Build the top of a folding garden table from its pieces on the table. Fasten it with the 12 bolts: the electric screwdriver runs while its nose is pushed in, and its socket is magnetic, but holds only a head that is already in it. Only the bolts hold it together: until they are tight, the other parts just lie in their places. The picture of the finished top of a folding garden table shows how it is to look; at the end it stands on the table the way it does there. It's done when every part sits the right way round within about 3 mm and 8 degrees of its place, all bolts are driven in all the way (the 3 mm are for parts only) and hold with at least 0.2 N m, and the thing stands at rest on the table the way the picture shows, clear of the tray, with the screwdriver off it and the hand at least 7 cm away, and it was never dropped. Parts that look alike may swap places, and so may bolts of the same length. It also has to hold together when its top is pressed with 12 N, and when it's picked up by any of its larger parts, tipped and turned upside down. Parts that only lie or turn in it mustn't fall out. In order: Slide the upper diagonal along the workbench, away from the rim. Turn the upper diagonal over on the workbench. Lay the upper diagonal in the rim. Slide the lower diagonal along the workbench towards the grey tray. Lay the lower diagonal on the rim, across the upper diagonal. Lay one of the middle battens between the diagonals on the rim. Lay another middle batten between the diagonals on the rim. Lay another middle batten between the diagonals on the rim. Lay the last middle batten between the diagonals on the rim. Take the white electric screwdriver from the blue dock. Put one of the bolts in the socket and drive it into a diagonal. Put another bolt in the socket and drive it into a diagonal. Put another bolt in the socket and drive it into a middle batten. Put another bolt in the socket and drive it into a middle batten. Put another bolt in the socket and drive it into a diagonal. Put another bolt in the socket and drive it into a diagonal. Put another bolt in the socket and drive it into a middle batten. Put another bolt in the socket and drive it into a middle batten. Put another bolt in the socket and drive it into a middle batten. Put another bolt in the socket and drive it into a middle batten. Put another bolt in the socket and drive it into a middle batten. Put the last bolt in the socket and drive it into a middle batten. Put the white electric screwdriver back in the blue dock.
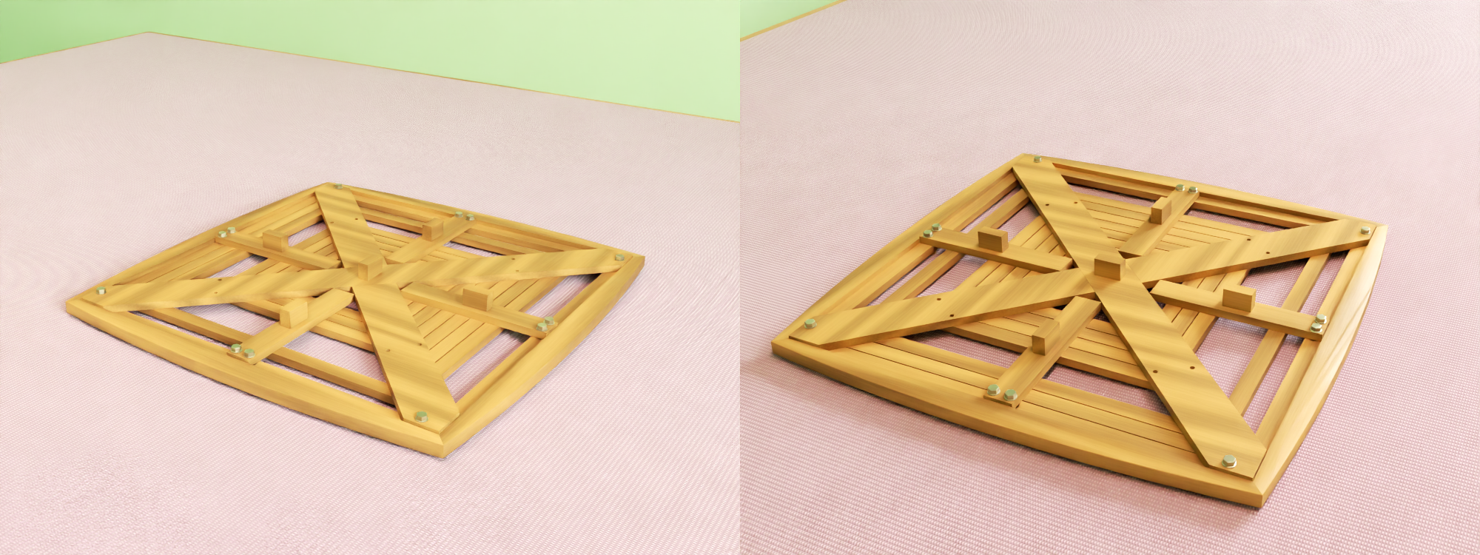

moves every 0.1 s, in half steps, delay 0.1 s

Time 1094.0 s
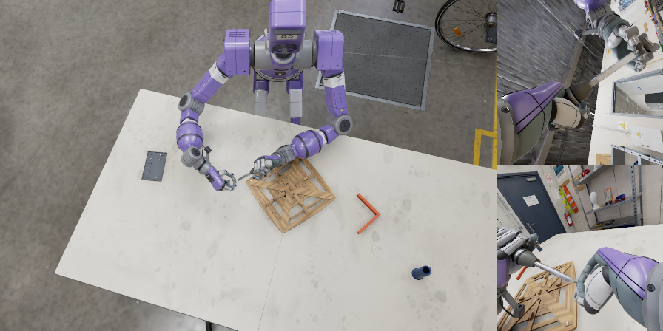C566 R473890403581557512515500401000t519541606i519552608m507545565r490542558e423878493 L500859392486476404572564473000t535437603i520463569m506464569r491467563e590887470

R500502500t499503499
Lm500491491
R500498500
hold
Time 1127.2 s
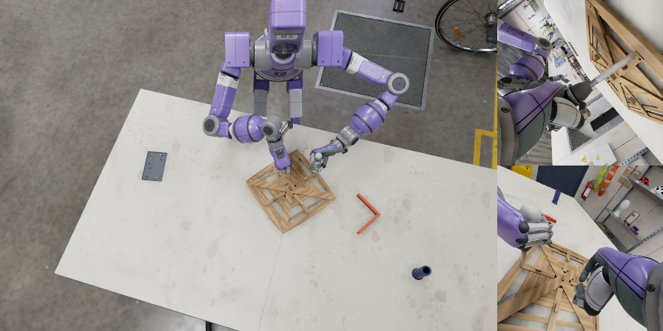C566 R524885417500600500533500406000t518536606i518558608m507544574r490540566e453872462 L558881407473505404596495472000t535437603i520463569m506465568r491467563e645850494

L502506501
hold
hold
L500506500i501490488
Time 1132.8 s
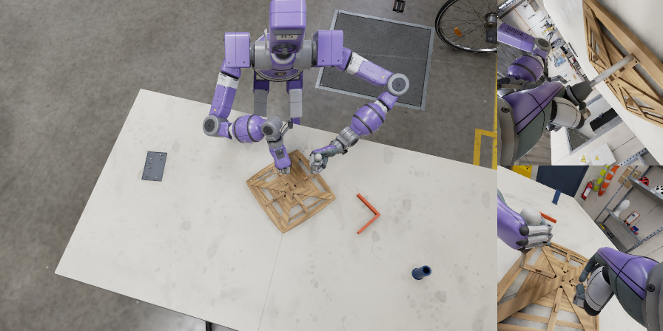C566 R524885417500600500533500406000t518536606i518558608m507544574r490540566e453872461 L558883407473506404596495472000t535437603i520463569m505464569r491467563e645849494

hold
Lm500491491
hold
hold
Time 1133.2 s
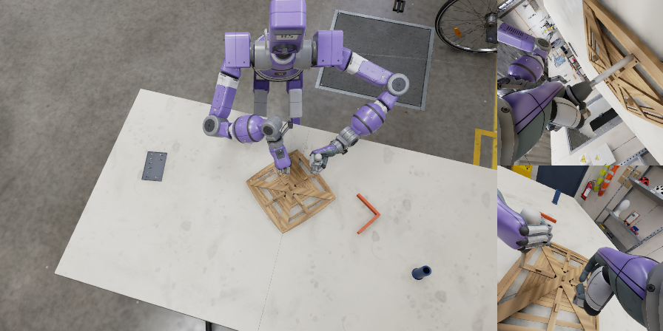C566 R524885417500600500533500406000t518536606i518558608m507544574r490540566e453872461 L558883407473506404596495472000t535437603i520463569m505465568r491467563e645849494

Lm501491492
hold
hold
hold
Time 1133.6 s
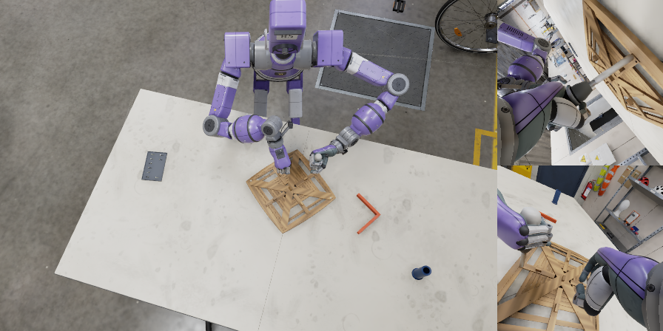C566 R524885417500600500533500406000t518536606i518558608m507544574r490540566e453872461 L558883407473506404596495472000t535437603i520463569m506464568r491467563e645849494

hold
R496500500500504500500 L500502500
R484498501500510500500 L500498500
R467500504501518498500 L511496496503500508500
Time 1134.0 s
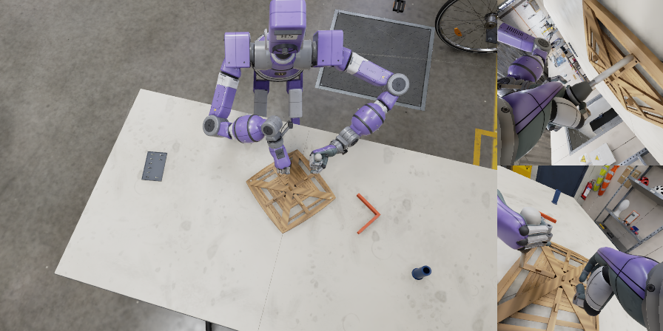C566 R524885417500600500531500405000t518536606i518558608m507544574r490540566e452872462 L558883407473506404596495472000t535437603i520463569m506464569r491467563e645849494

R447504508501526498500 L528498489508500521500
R434508508499534497500 L539504483514500531500i501491487
R429512509499538497500 L542506482515500534500
R429514509501538498500 L542508482517500535500
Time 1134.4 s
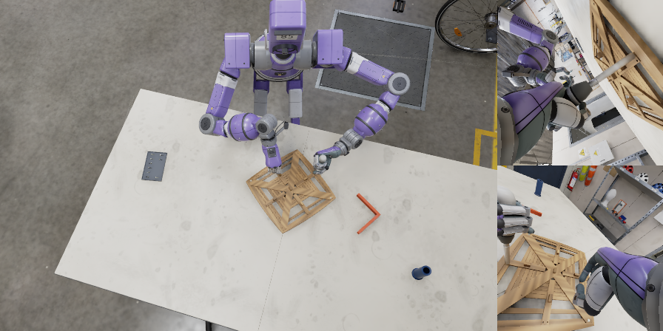C566 R512886419502600499511499401000t518536606i518558608m507544574r490540566e445875467 L564883405472508404595512473000t535437603i520463569m506464569r491467563e645847493

R429512509501538498500 L539512483517500535500m499492491
R431512509499538497500e464502529 L528510487513500528500
R432512512499538497500 L515504492510500516500
R430512513501538498500 L506496496506500507500
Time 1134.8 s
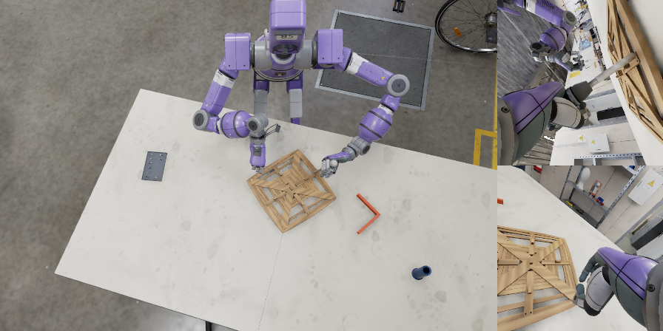C566 R498889420504600498483499401000t518536606i518558608m507544574r490540566e437876474 L571886402469511406590535475000t535437603i520464569m505465568r491467563e644848492

R427512514501538498500 L500488500
R426510511498538499500 L500480500
R428510512498538499500 L500470500m500491492
R429510510498538499500 L500468500
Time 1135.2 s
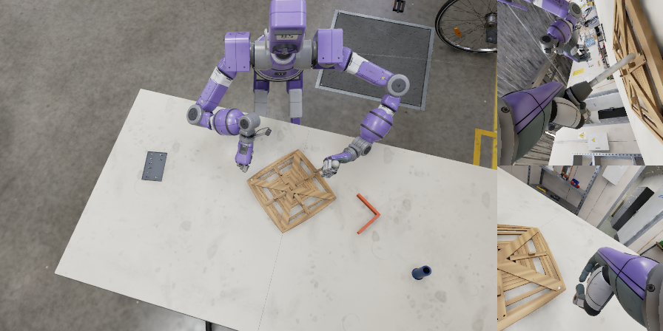C566 R483891423505600496457499410000t518536606i518558608m507544574r490540566e431877481 L571883401469512406589537475000t535437603i520464569m505465568r491467563e645846493

R429510510498538499500e467492531 L498474499
R427510509498538499500e462480528 L497484501
R426510511498538499500e458472527
R428512512499538497500e458472527
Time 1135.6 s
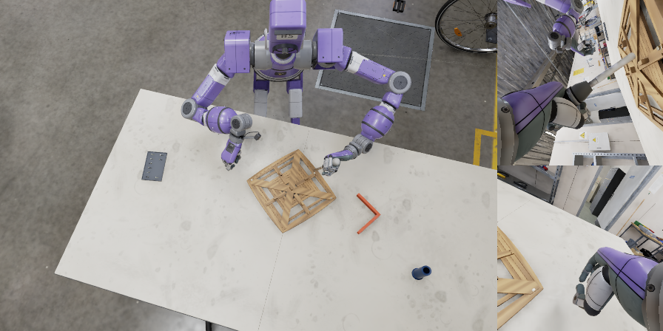C566 R468893425505600493434499425000t518536606i518558608m507544574r490540566e423874487 L571879401469512406590537475000t535437603i520464569m505465568r491467563e646845494

R430512511499538497500e466474526
R429512509498538499500e470476526 Li501490488
R428512508498540499500
R429512509498538499500e477482525
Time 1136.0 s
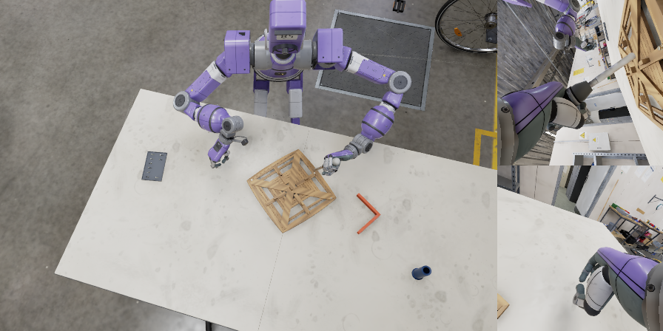C566 R453896427505599491416499446000t518536606i518558608m507544574r490540566e416869493 L571878401469512406590537475000t535437603i520463569m505465568r491467563e646845494

R431512509498538499500
R431512509497538501500e479480521 Lm501491492
R433512510497538501500
R433512510497538501500 Li502490488
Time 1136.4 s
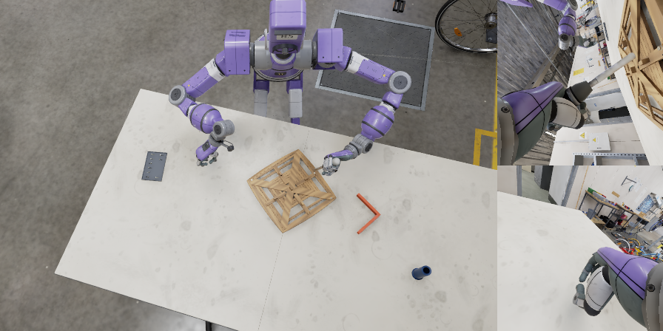C566 R440898428503599488405499468000t518536606i518558608m507544574r490540566e413866497 L571879401469512406590537475000t535437603i520463569m505465568r491467563e646845494

R429512510498538499500e486488520
R429512510498538499500
R429510510496538500500
R428510512497538501500
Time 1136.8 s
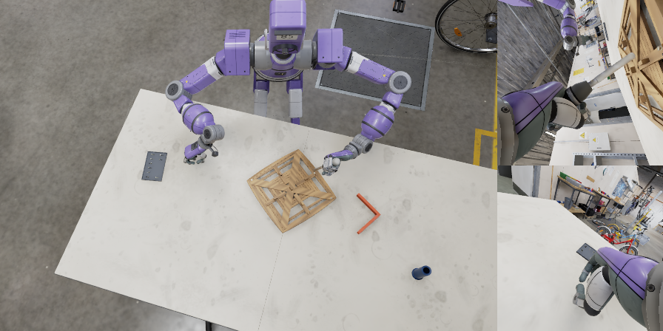C566 R424901431500599486400499498000t518536606i518558608m507544574r490540566e410864502 L571879401469512406590537475000t535437603i520463569m506464569r491467563e646845494

R430510511497538501500 Lm499491491r499492491
R430510513497540501500
R430508511497538501500e495490506
R431508509497536501500 Li501490488
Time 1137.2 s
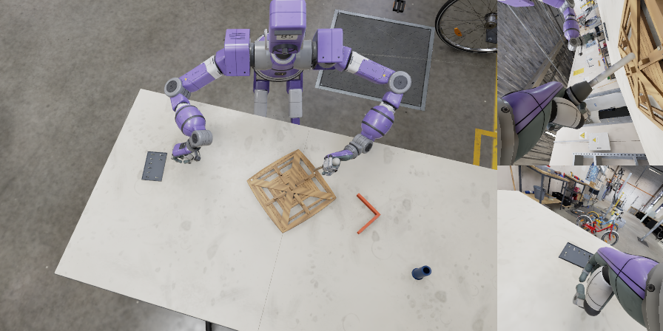C566 R409903433496599485403500526000t518536606i518558608m507544574r490540566e409862504 L571879401469512406590537475000t535437603i520463569m505465568r491467563e646845494

R430510507496538503500
R432512508498538504500
R431510509499538502500
R431512509497538501500
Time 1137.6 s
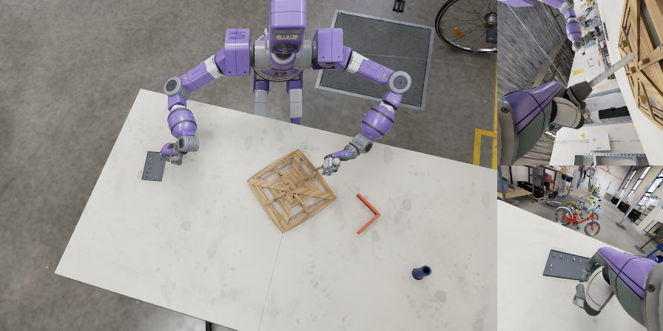C566 R394905435490598485414499551000t518536606i518558608m507544574r490540566e409863503 L571879401469512406590537475000t535437603i520463569m505465568r491467563e646845494

R433514510496538503500 Lm500491492
R436516509496536503500
R435522507496536503500
R449534505499528502500
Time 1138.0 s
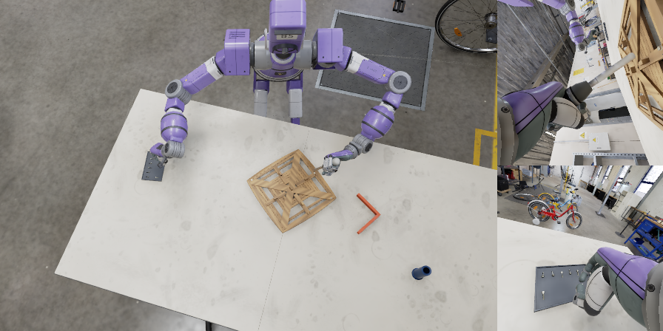C566 R380908437486598486431500572000t518536606i518558608m507544574r490540566e411864499 L571879401469512406590537475000t535437603i520463569m505465568r491467563e646845494

R474544503
R495536502499502502500
R499518502
hold
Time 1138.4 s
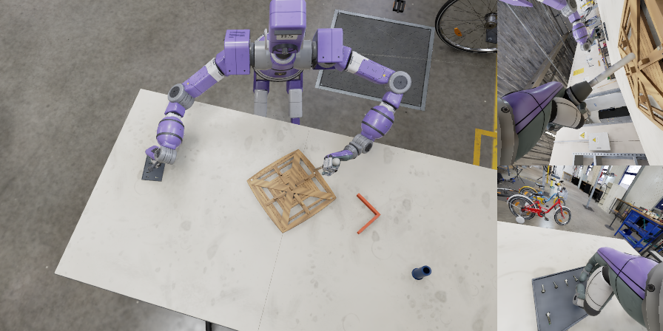C566 R375915438484598487438500578000t518536606i518558608m507544574r490540566e413866497 L571879401469512406590537475000t535437603i520463569m505465568r491467563e646845494

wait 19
Lr500491491
hold
hold
Li501490487
hold
hold
hold
hold
Lr499491491
hold
hold
hold
hold
hold
hold
hold
hold
Lm501491491
hold
hold
Lr499491492
hold
Lm500491491
hold
Li501490488
Lm499491492
hold
hold
hold
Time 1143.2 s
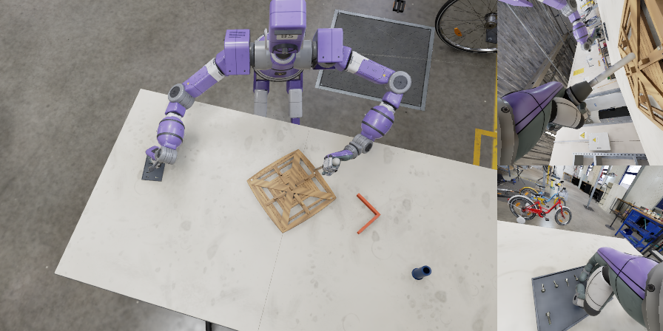C566 R375916438484598487438500578000t518536606i518558608m507544574r490540566e413866497 L571879401469512406590537475000t535437603i520463569m506465568r491467563e646845494

hold
Lr499492491
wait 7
Lm500491491
hold
hold
hold
Lm501491491
hold
hold
hold
hold
Lm500491492
hold
hold
hold
hold
Lm499491492
hold
hold
hold
hold
Lr500491491
hold
hold
Li502491488
hold
hold
Lm500491491
hold
Rt500498500i500502500
R488502492t500497500i500503500
R477504483500498500500
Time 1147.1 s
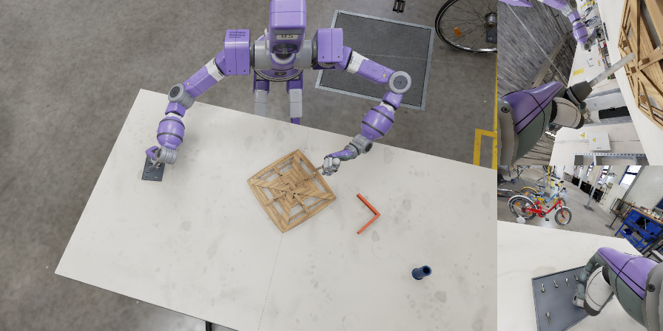C566 R374916437484598487438500578002t518535606i518559608m507544574r490540566e413866497 L571879401469512406590537475000t536437603i520463569m505465568r491467563e646845494

R476512480
R484518488
R492518494502498501500 Li501490488r499492491
R496512498
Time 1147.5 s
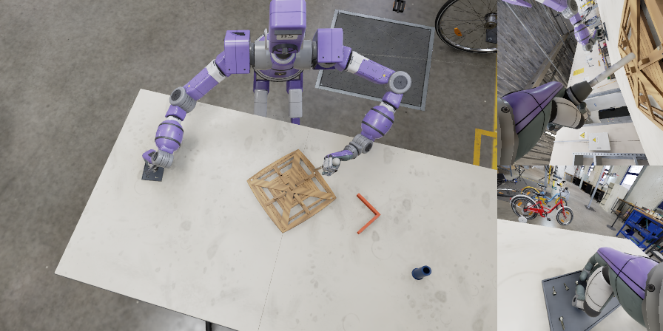C566 R370919434484598488437500577004t518534606i518561608m507544574r490540566e415867492 L571879401469512406590537475000t536437603i520463569m505465568r491467563e646845494

R500508500
R500504500 Lm501491492
hold
hold
hold
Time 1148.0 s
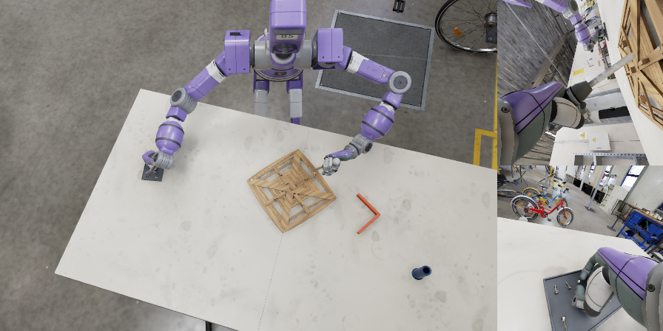C566 R370920434484598488436499577004t518534606i518561608m507544574r490540566e416867492 L571879401469512406590537475000t535437603i520463569m506465568r491467562e646845494

hold
Lm500491492
hold
R500502500 Lm499491492
hold
Rt500501500i500499500
Rt500503499i500497499m500500499r500500499
R500502500t500505498i500495498m500500497r500500497 Li501490488r499491492
hold
Rm500500497r500500497
Ri500498499m500500497r500500497
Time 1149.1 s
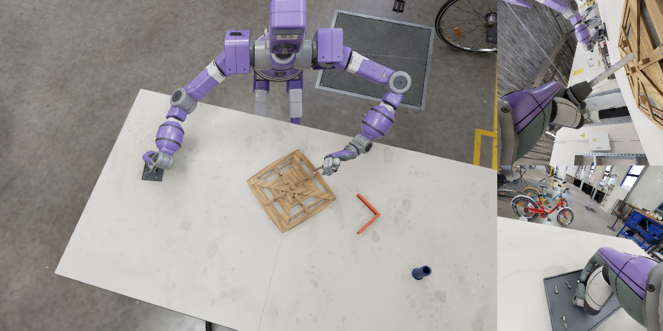C566 R370920434484598488436499577000t518538604i519556606m507544571r490540564e416867492 L571879401469512406590537475000t535437603i520463569m505464569r491467563e646845494

R500502500i500499500m500500497r500500497
Rt500502500i500498500m500500497r500500497
Rm500500497r500501497
Rt500502500i500498500m500500497 Lm500492491
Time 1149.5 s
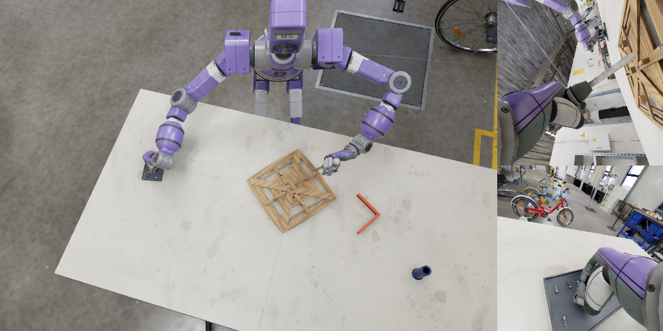C566 R370920434484598488436499577000t518539604i519555606m507544568r490540560e416867492 L571879401469512406590537475000t535437603i520463569m505464569r491467563e646845494

Rt500502500m500500497r500501498
Rm500500497r500501498
R500502500m500501498 Lr499492491
Ri500498499r500501499
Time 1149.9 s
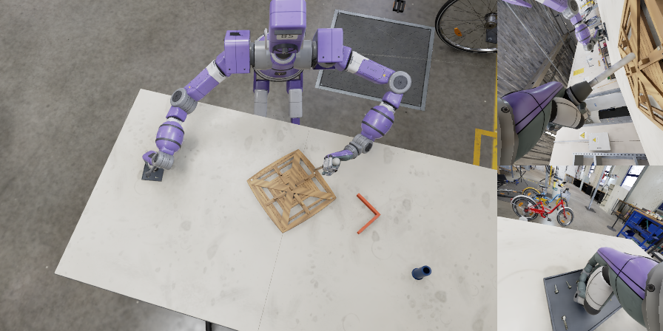C566 R370920434484598488436499577000t518541605i519554606m507544564r490542557e416867492 L571879401469512406590537475000t535437603i520463569m505465568r491467563e646845494

Rt500502499i500497499r500501499
hold
Rm500500499
hold
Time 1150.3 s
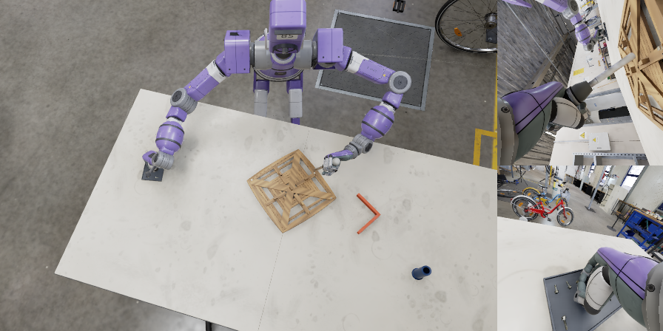C566 R370920434484598488436499577000t518541605i519554607m507545563r490543556e416867492 L571879401469512406590537475000t535437603i520463569m505465568r491467563e646845494

Rt501503499 Lm500491492
hold
hold
Rt500503499e537550493
hold
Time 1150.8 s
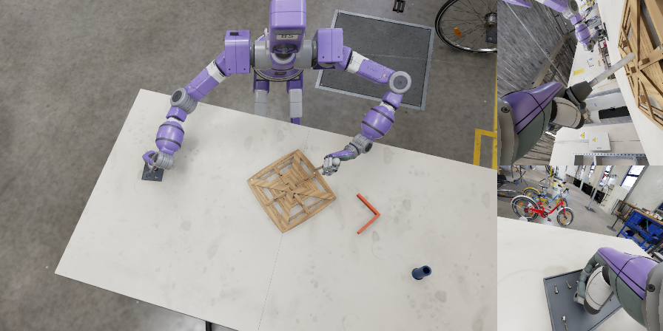C566 R370920434484598488436499577000t518541605i519554607m507545562r490543556e418870491 L571879401469512406590537475000t535437603i520463569m505465568r491467563e646845494

R500506504500502500500
hold
hold
R500494500500498500500 L496494498
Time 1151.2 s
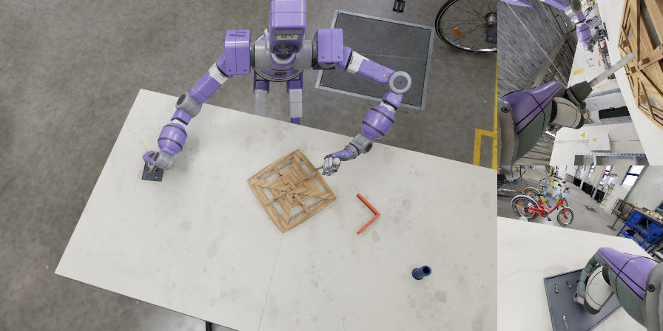C566 R370920434484598487437500577000t518541605i519554607m507545562r490543556e420873491 L571878401469512406590537475000t535437603i520463569m505465568r491467563e646845494

R505480498499496502500 L494484499502498501500
R516472494498486504500 L486476498504494502500
R532478493497476507500i501496498 L473478496505488504500r500491491
R545486490496468509500 L458478495506482507500
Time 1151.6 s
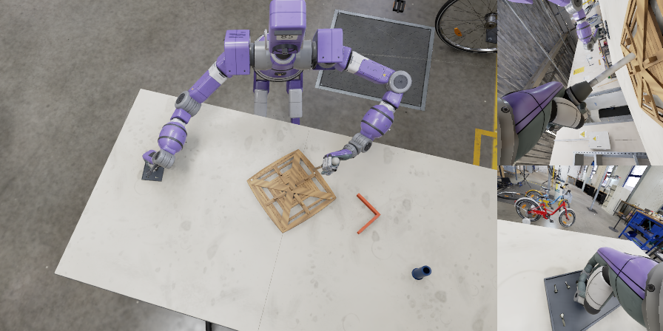C566 R372917433483598486433499574000t518541605i519554607m507545562r490543556e419873493 L570876401471512405590538477000t535437603i520463569m505465568r491467563e646845494

R549488490494464508500 L449478496507480508500
R550488488493464506500 L445474498509480509500
R550488488492464507500 L443474499508478511500
R548488487492464507500 L445474498506478510500e476522462
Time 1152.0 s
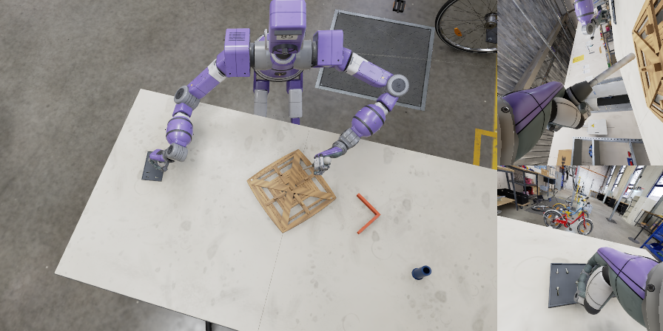C566 R381914431482596477417497556000t518541605i519554607m507545562r490543556e417876502 L560871400483515403590544491000t535437603i520463569m505465568r491467563e644850492

R550488488493462506500e486492538 L445476498506478510500
R551488487491462505500 L446474497506478510500
R551488487489464504500 L444476496506478510500
R551490487490464502500 L444478496506478510500
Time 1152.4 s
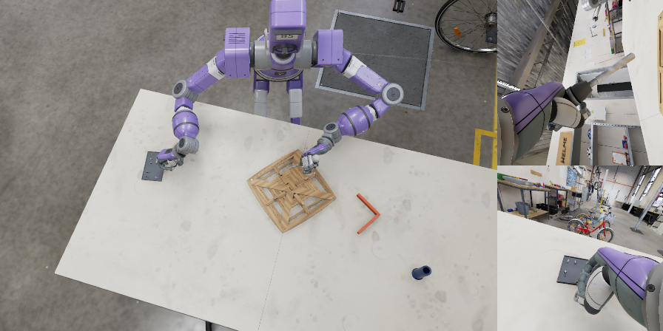C566 R392911428484593467405495532000t518541605i519554607m507545562r490543556e415875510 L550866399497518402586550507000t535437603i520463569m505465568r491467563e638854483

R546488487490462502500 L444476496506478512500
R546490487490462502500 L443474495504478511500
R547490485488464501500e485484526 L443474495504478511500r499492491
R547488485488464501500 L445472494503476512500e419522442
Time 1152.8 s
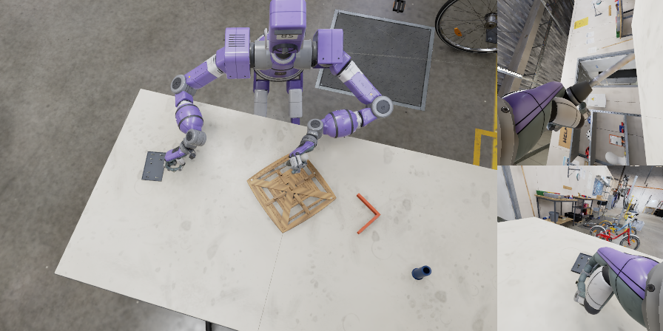C566 R404909424493590457400494503000t518541605i519554607m507545562r490543556e412873518 L537861398513522403579557523000t535437603i520463569m505465568r491467563e622861468

R549488486489462499500 L444470493503476512500
R548488487490462498500 L445474494501478512500
R549488486488462497500 L449478496501482512500
R546488487488462497500 L460482496502486510500
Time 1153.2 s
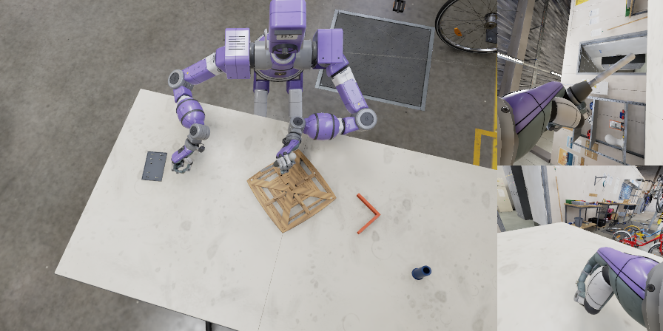C566 R414906421506586450403494477000t518541605i519554607m507545562r490543556e410869522 L526856396526525407569563536000t535437603i520463569m505465568r491467562e604865458

R546488487489462495500e487476518 L470484499501488507500e446502479
R546490487491464496500 L482490500500492504500
R546490487489464495500
R549490486490462493500 L498498499r499491492
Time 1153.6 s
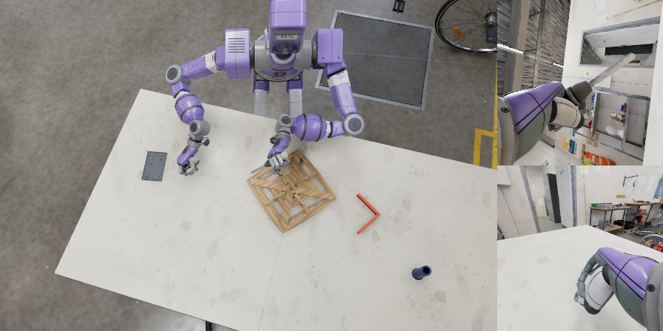C566 R425903418523582447412494452000t518541605i519554607m507545562r490543556e408865526 L521853396532527409563565541000t535437603i520463569m505465568r491467562e596866455

R546488487493464492500
R544486486493464492500e485466495
R544488486493462492500 Li501491487
R547488485493462492500
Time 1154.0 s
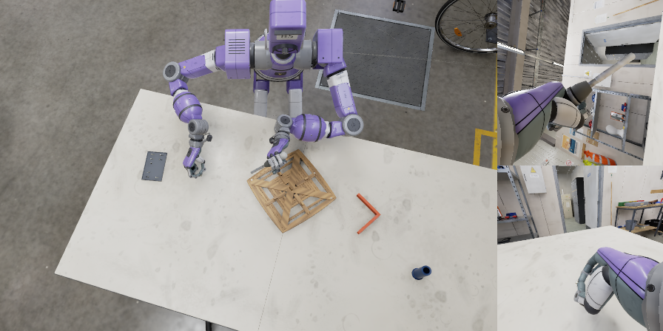C566 R436901415540577451428494431000t518541605i519553607m507545562r490543556e405859525 L521853396532527409563565541000t535437603i520463569m505465568r491467563e596866455

R548488483494462490500
R549488481494462488500 Lm501491492
R547488480496462489500
R545488479496464489500t501503499
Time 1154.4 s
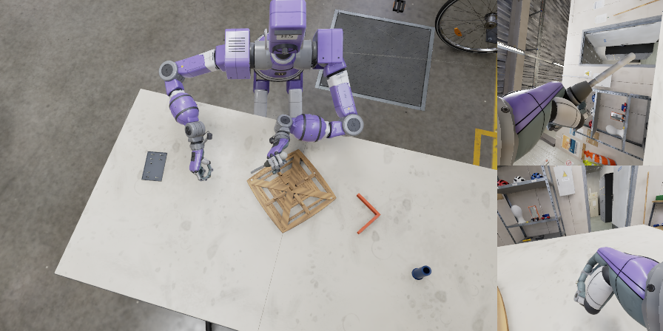C566 R447898412557572461449495414000t518541605i519553607m507545562r490543556e403853519 L521853396532526409563565541000t535437603i520463569m506465568r491467563e596866455

R544488481498464490500
R544490481499464488500 Lm500491492
R545488479499462488500
R548488479501462489500
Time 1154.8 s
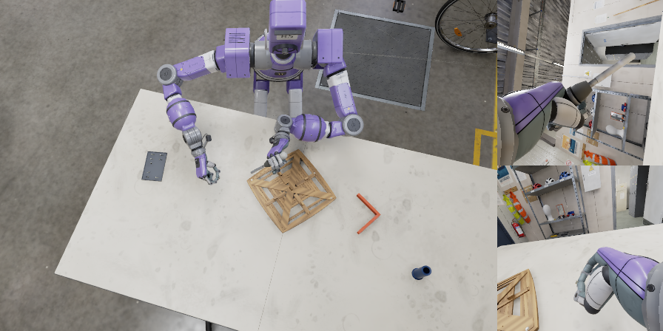C566 R456896408571567477472497404000t518541605i519553607m507545562r490543556e404853510 L521853396532526409563565541000t535437603i520463569m506465568r491467563e596866455

R552488480501462489500t500504498 Lr499492491
R553486481501462489500
R551486482501462489500 Lm499491492
R544488486502466490500
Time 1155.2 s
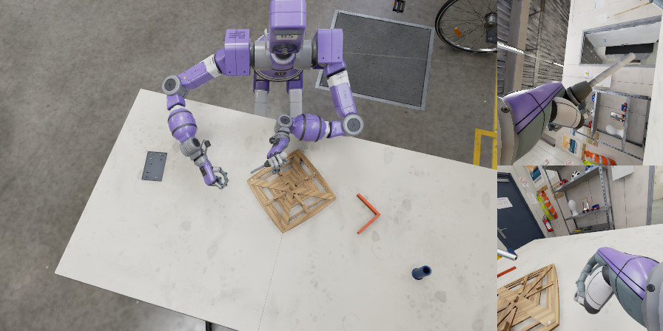C566 R467893405579561498498499400000t518541605i519553607m507545562r490543556e410863500 L521853396532527409563565541000t535437603i520464569m506465568r491467562e596866455

R536490489503474493500e529520452 Li501490488
R521494492502484496500
R509496495
R503500499
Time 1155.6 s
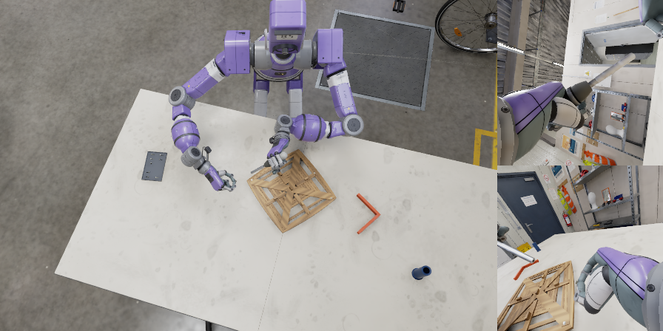C566 R474891403581557512515500401000t518541605i519553607m507545562r490543556e415866493 L521853396532527409563566541000t535437603i520463569m505465568r491467562e596866455

R500500500500500500500 Li502490488
Lm500491492
hold
Rt501504498
hold
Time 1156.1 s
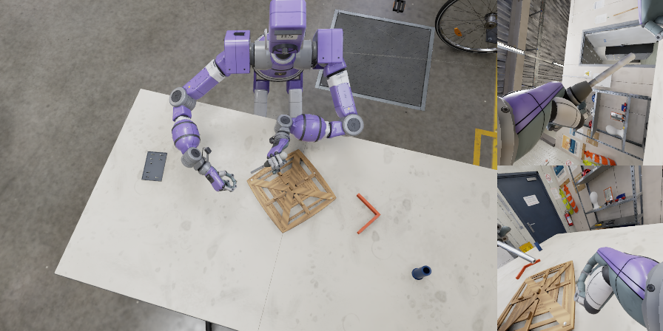C566 R474891403581557513516500401000t518541605i519553607m507545562r490543556e415866493 L521853396532526409563565541000t535437603i520463569m505465568r491467562e596866455

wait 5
Li501490488m501491492
hold
hold
hold
hold
Lm500491492r499491492
hold
hold
hold
Lm499491491
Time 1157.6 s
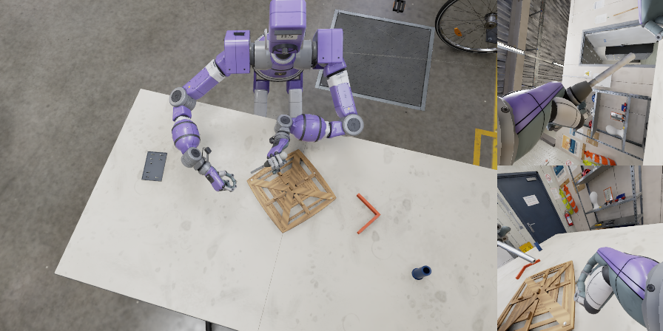C566 R474891403581557512515500401000t518541605i519553607m507545562r490543556e415866493 L521853396532526409563565541000t535437603i520463569m505465568r491467563e596866455

hold
Ri500497499 L497502501
L487514500504498502500
L474530499506496501500
L462544495508494502500
L459550494508492502500
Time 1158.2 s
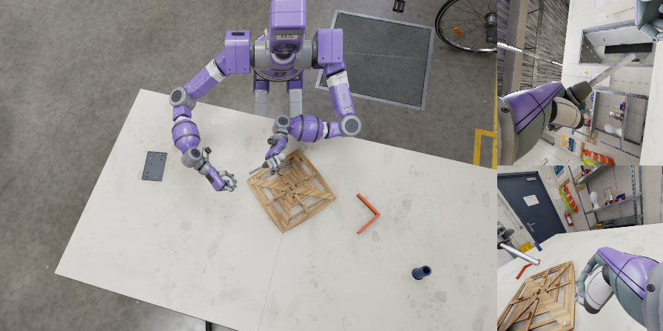C566 R474891403581557513515500401000t518541606i519553607m507545562r490543556e415866493 L518858396533529410563565544000t535437603i520463569m505465568r491467563e590869455

L462544495m500491492
L468534498e466510502
L472526498502500501500
L479520497
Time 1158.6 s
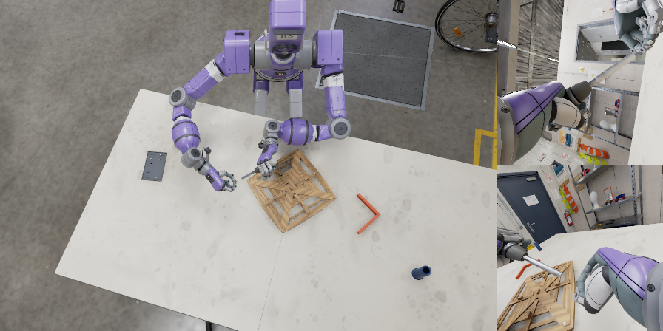C566 R474891403581557512516500401000t518541606i519553607m507545562r490543556e415866493 L510866395536531412561564547000t535437603i520463569m505465568r491467563e582872456

L487512498
hold
Lr500492491
hold
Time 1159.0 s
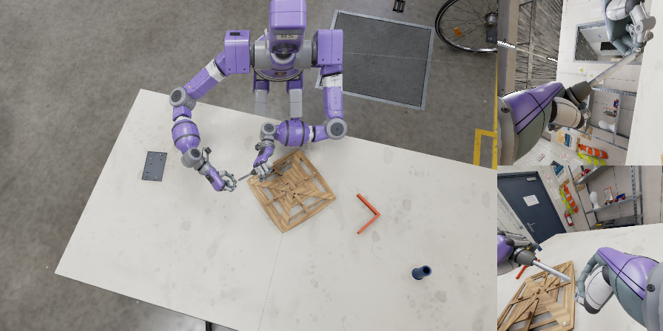C566 R474891403581557513515500401000t518541606i519553607m507545562r490543556e415866493 L508868394536532412561564548000t535437603i520463569m505465568r491467563e581873456

Lm501491492
hold
hold
hold
hold
Lr499491492
Lm499491491
hold
hold
hold
hold
Lm500491492
hold
Lr498492492
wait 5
Lr500492492
hold
Rt500504498
hold
